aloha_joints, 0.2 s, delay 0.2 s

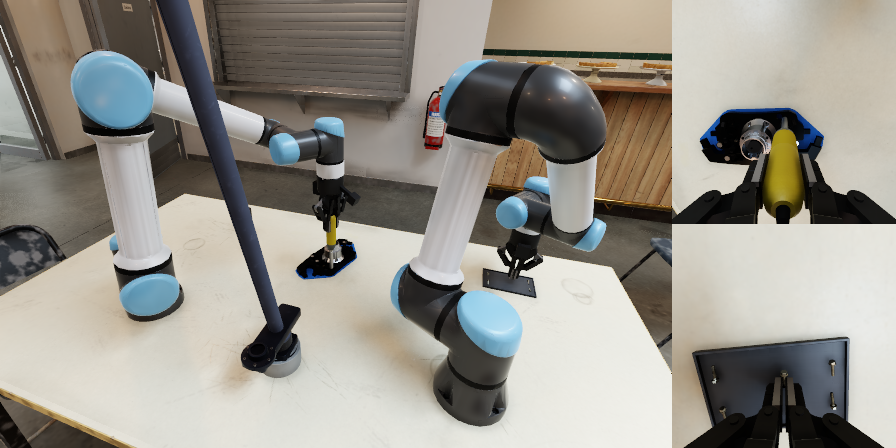R joints -32 12 128 140 90 155, 507 -537 40, 0 0 -100, -11 -99 0, 2. L joints 39 5 110 115 90 109, 362 5 184, 1 -1 -100, -94 34 -2, 29. Camera -506 -309 682, 83 28 -48, 33 -94 1
[0.675, 0.086, 1.915, 2.012, 1.567, 1.898, 0.34, -0.550, 0.210, 2.227, 2.437, 1.572, 2.707, 0.03]

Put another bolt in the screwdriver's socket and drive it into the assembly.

[0.675, 0.089, 1.927, 2.030, 1.567, 1.898, 0.23, -0.520, 0.159, 2.134, 2.160, 1.514, 2.492, 0.01]
